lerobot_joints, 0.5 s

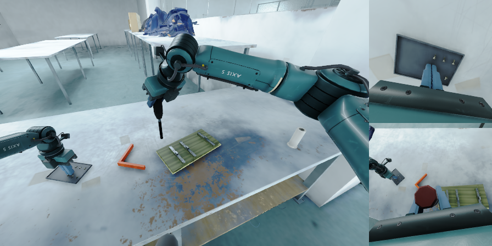R joints 101 20 -82 91 -102 68 36, 551 45 1089, 50 41 -77, 63 -78 0, 30. L joints 82 49 -107 54 -81 68 -8, 545 453 775, 0 0 -100, -21 -98 0, 1. Torso joints 354. Base. Camera 117 -9 1299, 82 -8 -57, -10 -99 0
{"right_j1.pos": 100.7, "right_j2.pos": 19.6, "right_j3.pos": -82.2, "right_j4.pos": 90.9, "right_j5.pos": -102.1, "right_j6.pos": 68.1, "right_j7.pos": 36.4, "right_grip.pos": 27, "left_j1.pos": 82.0, "left_j2.pos": 49.4, "left_j3.pos": -107.4, "left_j4.pos": 54.4, "left_j5.pos": -80.6, "left_j6.pos": 67.8, "left_j7.pos": -8.1, "left_grip.pos": 1, "t1.pos": 353.5, "forward.pos": 0.0, "left.pos": 0.0, "turn_left.pos": 0.0}

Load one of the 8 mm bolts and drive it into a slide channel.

{"right_j1.pos": 100.8, "right_j2.pos": 19.7, "right_j3.pos": -82.1, "right_j4.pos": 91.0, "right_j5.pos": -102.0, "right_j6.pos": 68.2, "right_j7.pos": 36.5, "right_grip.pos": 1, "left_j1.pos": 84.1, "left_j2.pos": 50.8, "left_j3.pos": -107.0, "left_j4.pos": 56.7, "left_j5.pos": -80.6, "left_j6.pos": 69.9, "left_j7.pos": -6.9, "left_grip.pos": 0, "t1.pos": 353.6, "forward.pos": 0.0, "left.pos": 0.1, "turn_left.pos": 0.0}
